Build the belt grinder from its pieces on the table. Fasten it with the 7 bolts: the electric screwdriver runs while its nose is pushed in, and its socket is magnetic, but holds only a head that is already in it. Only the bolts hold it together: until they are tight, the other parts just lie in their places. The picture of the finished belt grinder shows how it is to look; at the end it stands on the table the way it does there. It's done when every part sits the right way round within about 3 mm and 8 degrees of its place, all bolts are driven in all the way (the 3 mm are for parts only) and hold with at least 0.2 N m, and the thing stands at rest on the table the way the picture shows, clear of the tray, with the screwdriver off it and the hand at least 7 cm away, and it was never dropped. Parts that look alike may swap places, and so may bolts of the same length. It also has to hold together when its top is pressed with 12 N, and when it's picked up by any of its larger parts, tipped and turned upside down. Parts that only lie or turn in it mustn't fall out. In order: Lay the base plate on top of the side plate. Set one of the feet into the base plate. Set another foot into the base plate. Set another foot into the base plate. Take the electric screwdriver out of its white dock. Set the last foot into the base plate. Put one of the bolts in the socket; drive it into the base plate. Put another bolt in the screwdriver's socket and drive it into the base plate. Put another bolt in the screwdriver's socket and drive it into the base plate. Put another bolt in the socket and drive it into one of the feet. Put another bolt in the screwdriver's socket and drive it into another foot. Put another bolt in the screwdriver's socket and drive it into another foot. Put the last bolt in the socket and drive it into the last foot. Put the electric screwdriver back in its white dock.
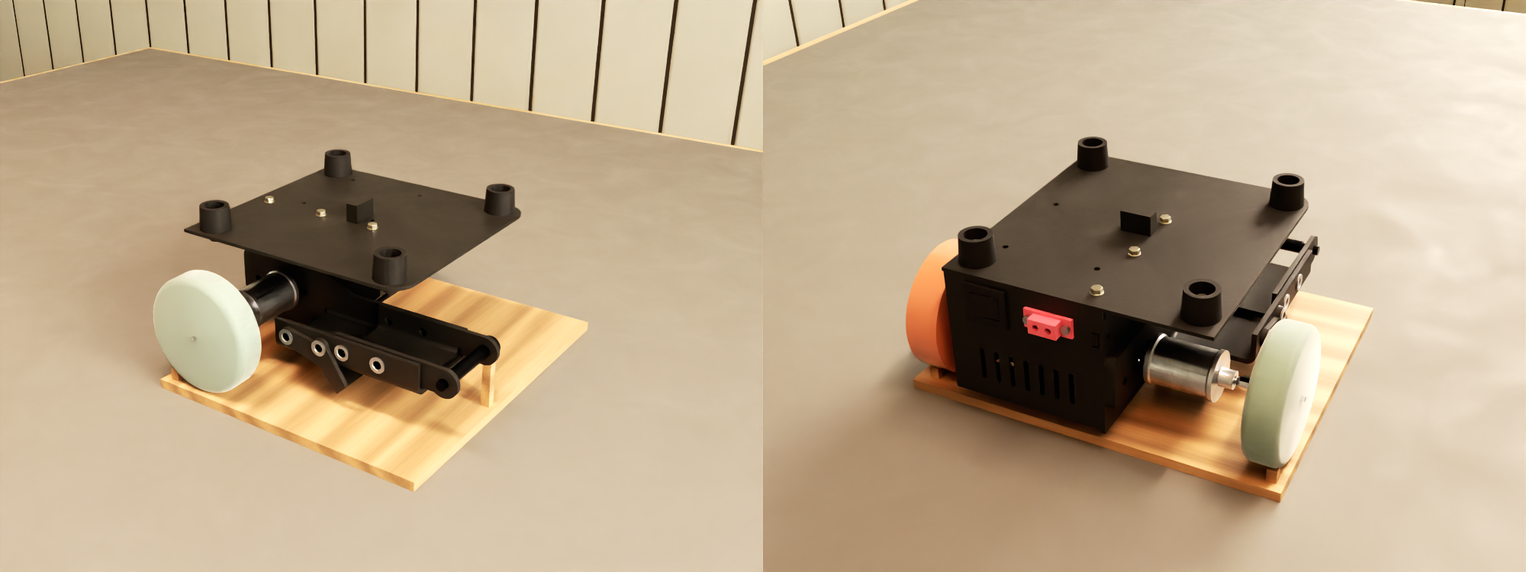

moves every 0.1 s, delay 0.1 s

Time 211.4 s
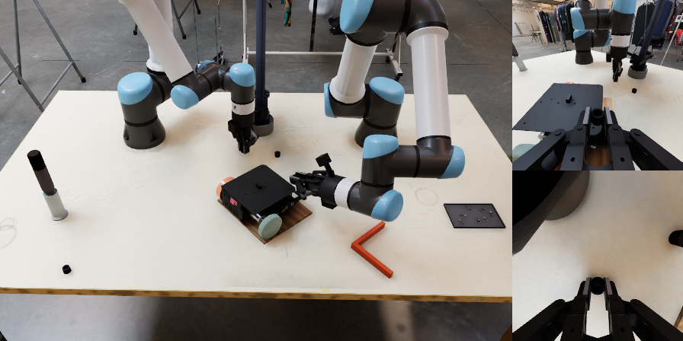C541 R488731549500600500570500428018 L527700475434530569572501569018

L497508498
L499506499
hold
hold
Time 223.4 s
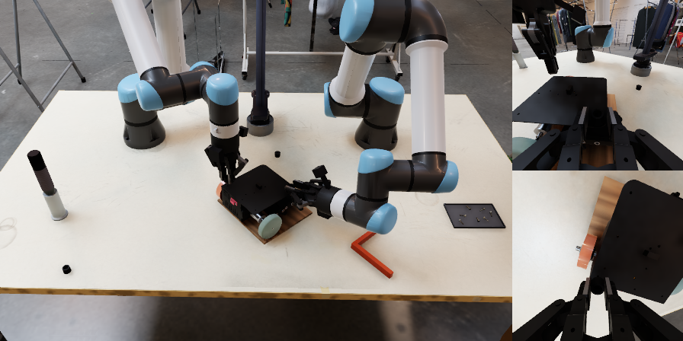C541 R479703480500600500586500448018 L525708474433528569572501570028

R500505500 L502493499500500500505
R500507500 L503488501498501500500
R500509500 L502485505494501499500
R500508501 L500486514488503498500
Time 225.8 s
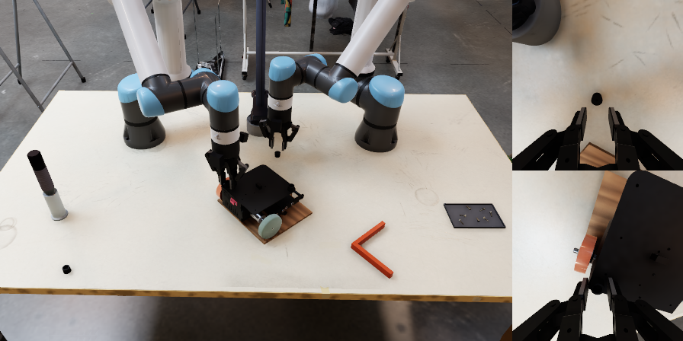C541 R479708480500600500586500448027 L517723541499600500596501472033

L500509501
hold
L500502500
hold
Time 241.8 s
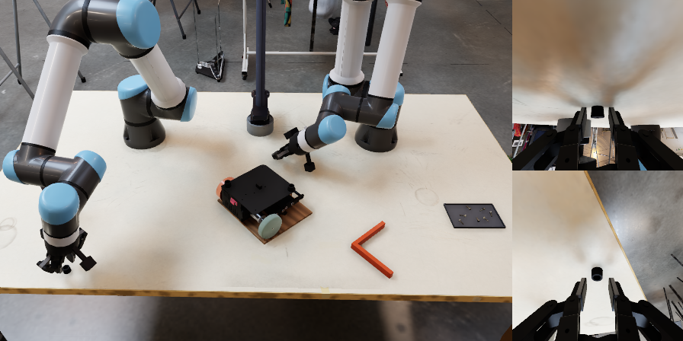C541 R377725421471594518449500414032 L519730541451571550428499430033

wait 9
R500501500
R500503500
R500504501
R500505501
R500505500
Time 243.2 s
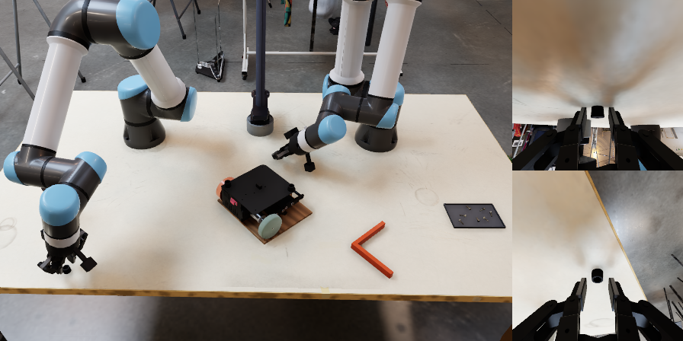C541 R377726421471594518449500414032 L519730541451571550428499430033

R499506500
R499505501
R499505501
R500504500
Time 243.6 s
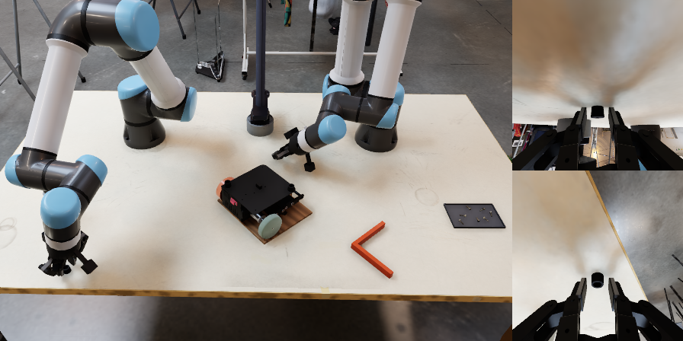C541 R377729422471594518449500414032 L519730541451571550428499430033

R500503500
R500502500
R500502500
R500503500
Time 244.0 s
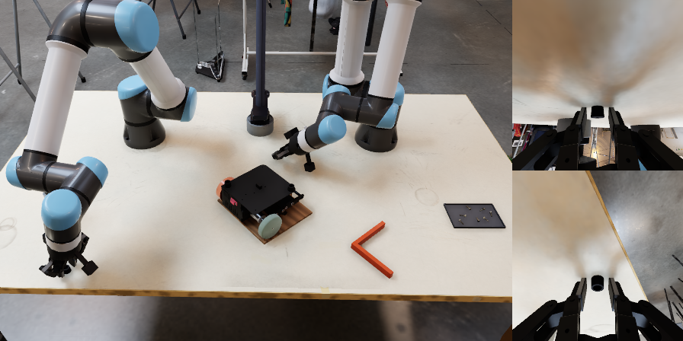C541 R377730422471594518449500414032 L519730541451571550428499430033

R500503500
hold
R500500500
hold
hold
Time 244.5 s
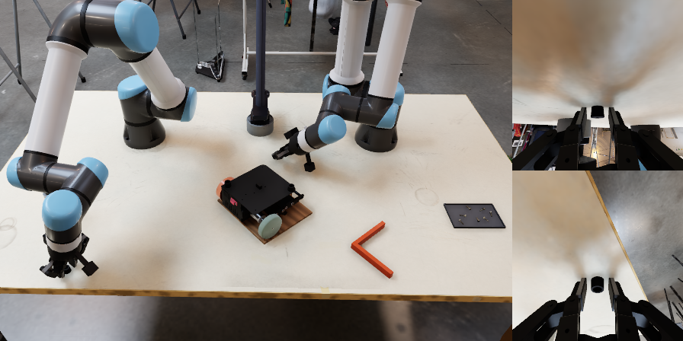C541 R377731422471594518449500414032 L519730541451571550428499430033

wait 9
R500500500500500500468 L500500500500500500467
hold
hold
L499501500500500501500
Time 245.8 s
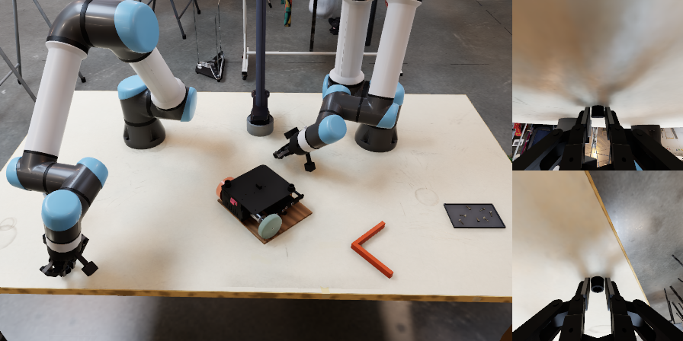C541 R377731421471594518449500414018 L519730541451571551428500431019

L500500501
hold
hold
hold
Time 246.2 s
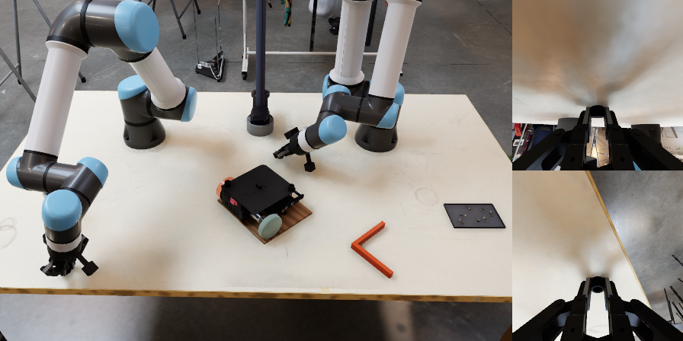C541 R377731421471594517449500414018 L519730541450570551428499431019

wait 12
R500500500
R500496500 L500496500
R501492500 L500491500
R507486502 L500488498497500497500
R515483504 L502487497495500494500
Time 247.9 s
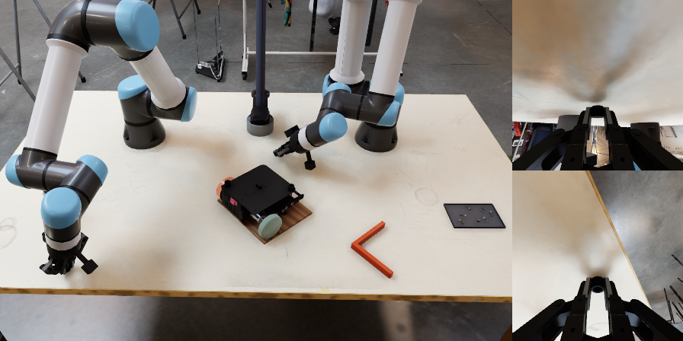C541 R377728422471594518449500414018 L519728541451571550428499430019

R527483507500500501500 L504490495491500491500
R537486511 L505496494487501488500
R544487512 L506499494485501486500
R546488512 L506500494484500485500
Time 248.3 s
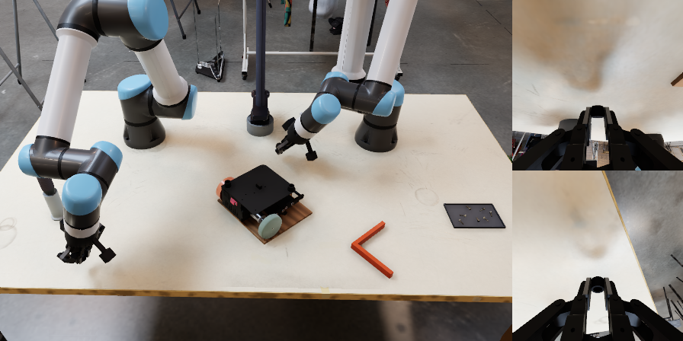C541 R390721425470594517449499414018 L521725539463585538428499431019

R546490513 L506501493484500485500
R547491513 L506501493484500484500
R547491513 L506500493484500485500
R547489512 L507500494484500485500
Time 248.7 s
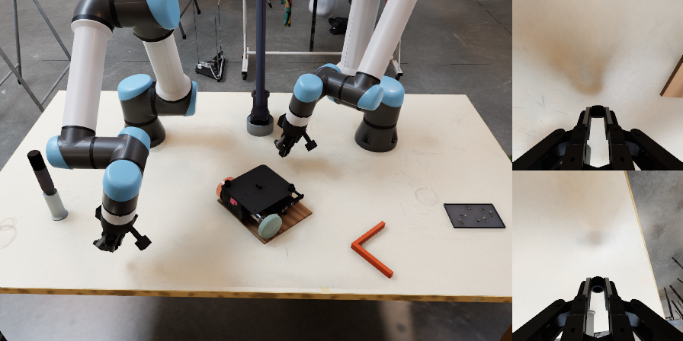C541 R411717431470594517449499414018 L523725536484597517428500431019

R547489512 L506500493484500485500
R547491513 L506500493484500484500
R547491512 L506499493484500484500
R547490512 L507499493484500485500
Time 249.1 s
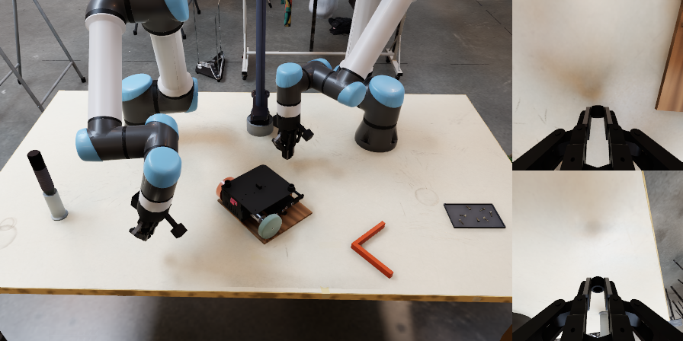C541 R432712437470594517449499414018 L526725533507600493428500431019

R547490513 L507499493484500485500
R547490513 L507500494484500485500
R548489513 L506499493484500484500
R547490512 L506500494484500484500
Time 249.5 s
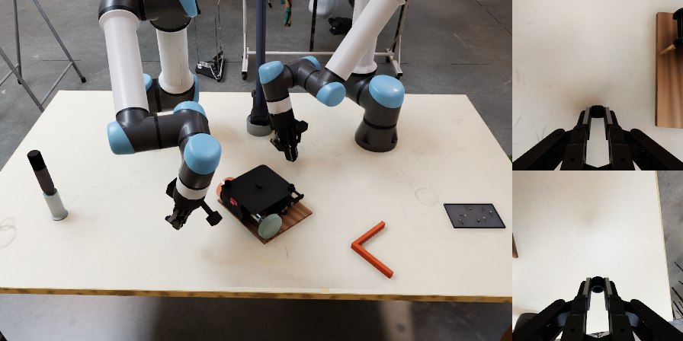C541 R453708442470594517449499414018 L529724530529591470428499431019

R546490512 L505501495486500487500
R546491512 L505502496489500490500
R547490512 L503504497494500493500
R546490511 L501506499497500497500
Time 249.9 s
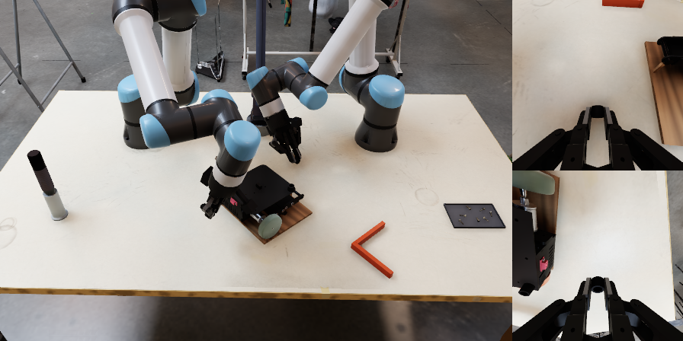C541 R473703448470594517449499414018 L531725528544577454428499431019

R547490512 L501508500499500499500
R546490512 L501507500
R538494510 L500505500
R529499508 L500503500
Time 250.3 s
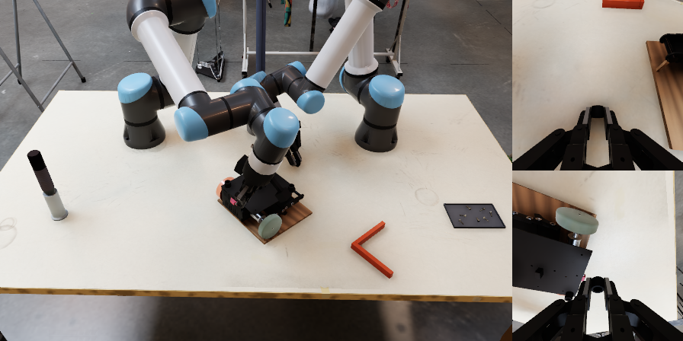C541 R493699453470594517449499414018 L532728528545575452428500431019

R517505504 L500502500
R507508501500501499500
R502508500
R500506500
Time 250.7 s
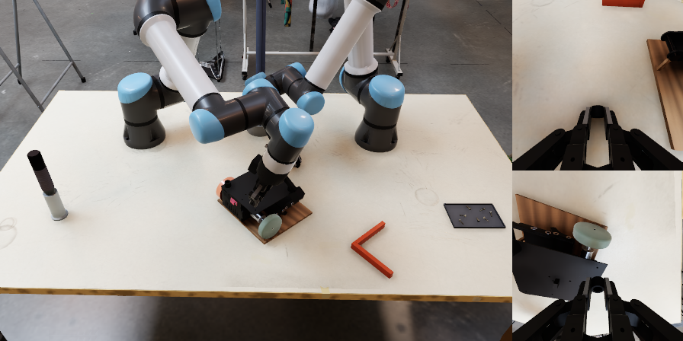C541 R500701455470594518448500414018 L532728528545576453428500431019

hold
hold
R500500500
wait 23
R500501500
R500503500
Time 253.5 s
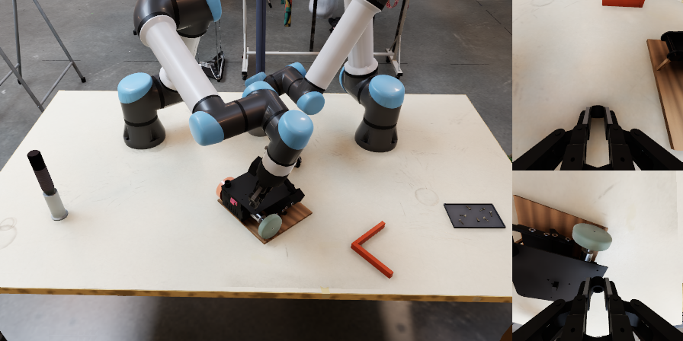C541 R500702455471594517448500414018 L532728528545576453428500431019

R500506500
R500509500
R500509500
R500507500
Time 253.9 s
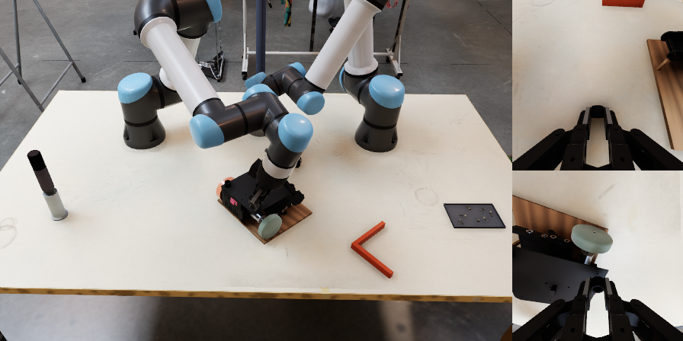C541 R500705455471594518448500414018 L532728528545576453428500431019

R500505500
R500503500
R500501500
hold
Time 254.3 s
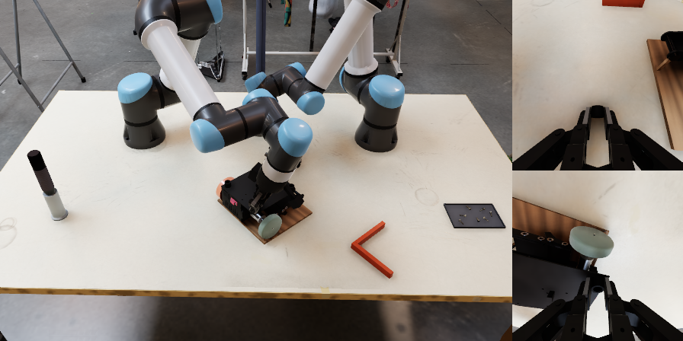C541 R500707455471594518448500414018 L532728528545576453428500431019

R500500500500500500514
R500500500500500500509
hold
hold
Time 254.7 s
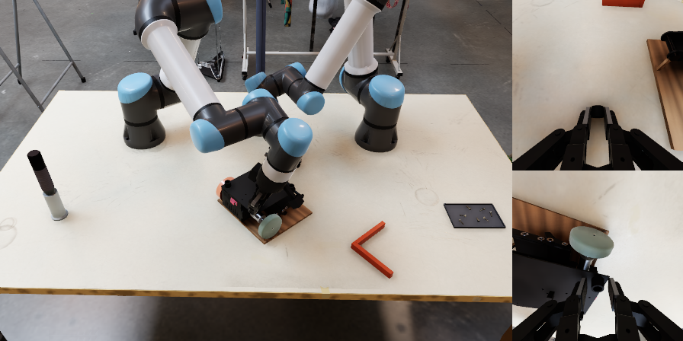C541 R500707455471594517448500414026 L532728528545576453428500431019

hold
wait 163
L500502500
L500503500
L500503500
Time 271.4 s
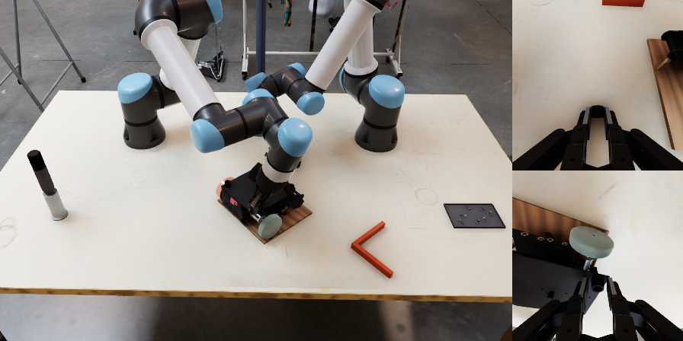C541 R500707455471594517448500414027 L532729528545576453428500431019

L500503500
L500503500
L500503500
L500502500
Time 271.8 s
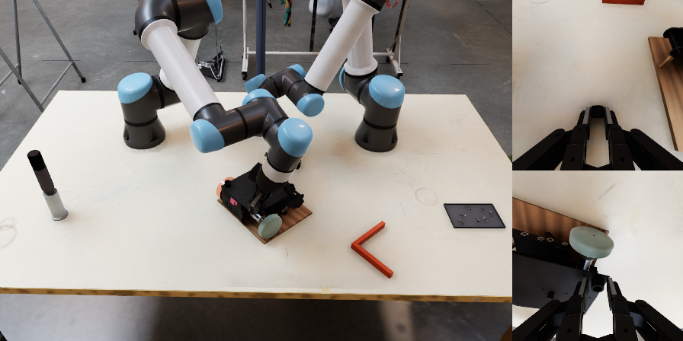C541 R500707455471594517448500414027 L532730528545576453428500431019

L500500500
hold
hold
hold
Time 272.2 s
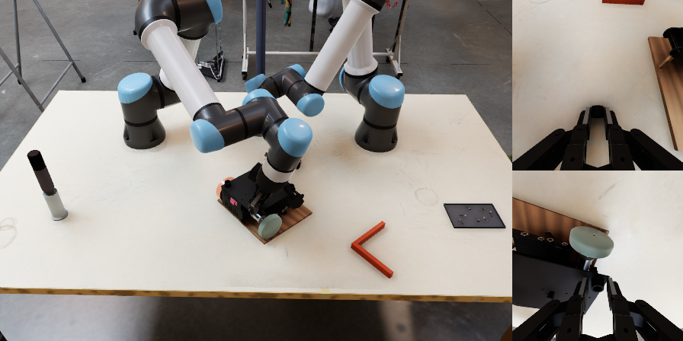C541 R500707455471594517448500414027 L531730528545576453428500431019

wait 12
L500500500500500500514
hold
hold
hold
hold
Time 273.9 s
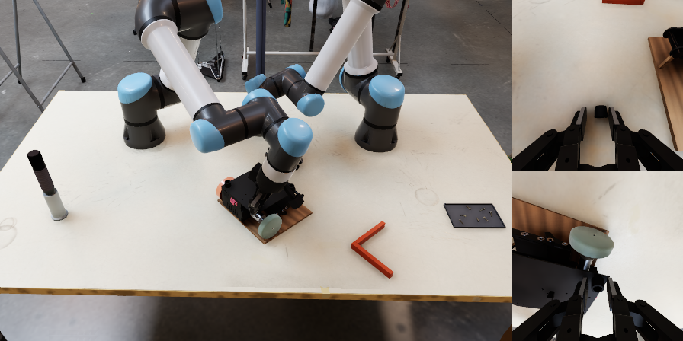C541 R500707455471594517448500414027 L531730528545576453428500431033

hold
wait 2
R500499500
R501496500 L501498500502500501500
R502490499 L501497500503500503500
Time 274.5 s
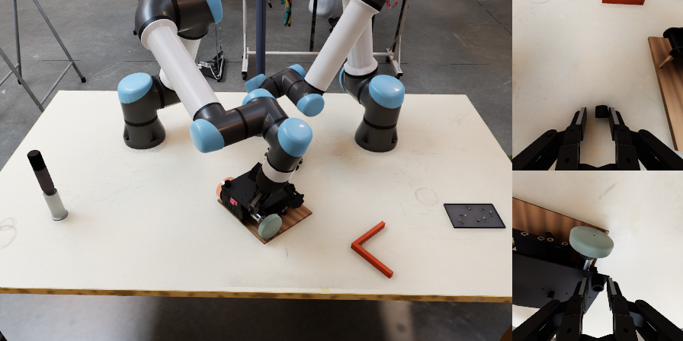C541 R500707455471594517448500414027 L532730528545576453428500431033

R502481499 L501497499506500507500
R501472499500500500533 L501497498510500510500
R501463500 L502498498513500511500
R500456500 L502499498514500513500
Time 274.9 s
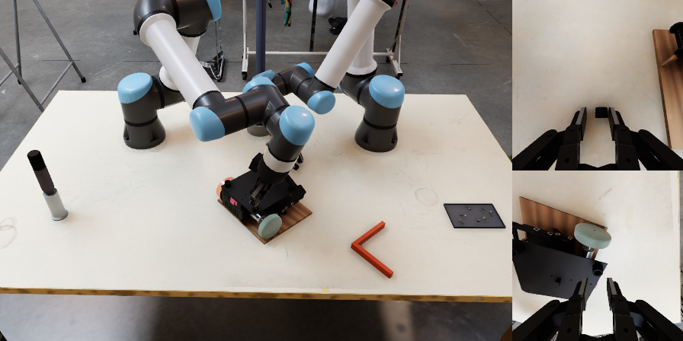C541 R500697454471594517448500414038 L532729528536585462428500431033

R500452500 L502500498514500514500
R499451499 L501500498514500514500
R500451499 L502500498514500513500
R500450499 L502499498514500513500
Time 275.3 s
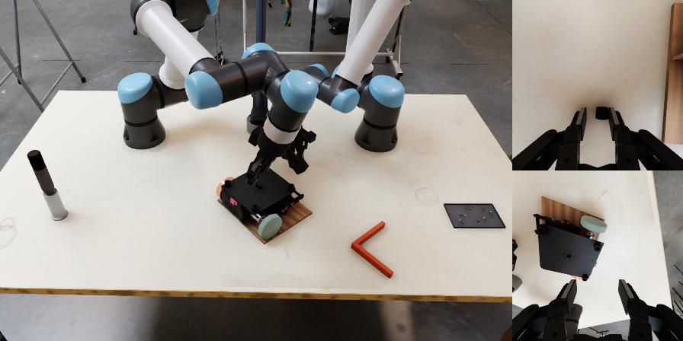C541 R500676454471594517448499414060 L533729527517597482428499431033

R500451500 L502499498514500513500
R497454501501500500500 L502499498514500513500
R489463502500499498500 L502499498514500514500
R478473503499499496500 L502499498514500513500
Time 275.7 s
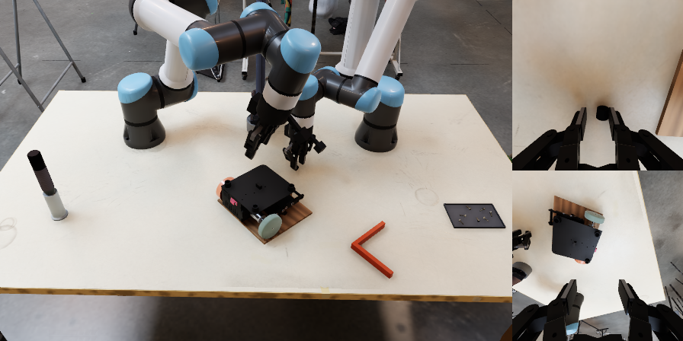C541 R499655454472595516449500414060 L534728526497600503428499431033

R465486504499499493500 L502499498513500512500
R455494505498499491500 L502499499512500511500
R452498506497498490500 L501500499509500509500
R452499506496498490500 L500500498505499505500
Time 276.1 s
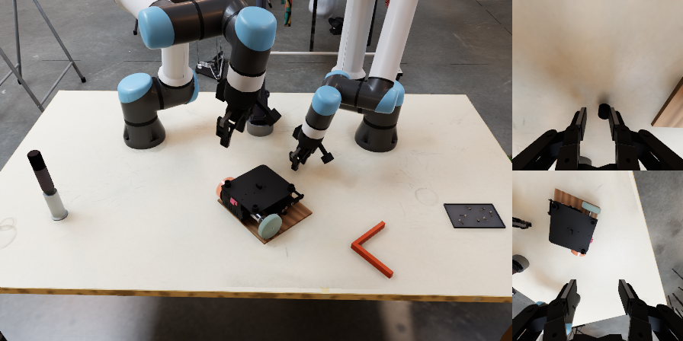C541 R483650456482597514451503413060 L535728525479595521428499431033

R450500506496498490500 L500500499502499502500
R451500506496498490500
R451500507496498490500
R451500508496498490500
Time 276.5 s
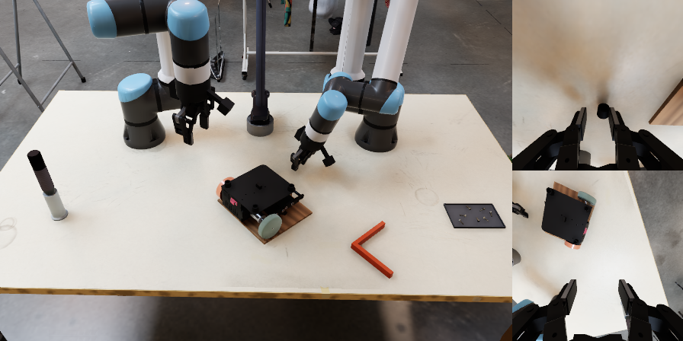C541 R461650459498600508454506411060 L534728525475594524428499430033

R452499508496498491500
R451499507496499491500
R452499507496499490500
R452499508496498491500
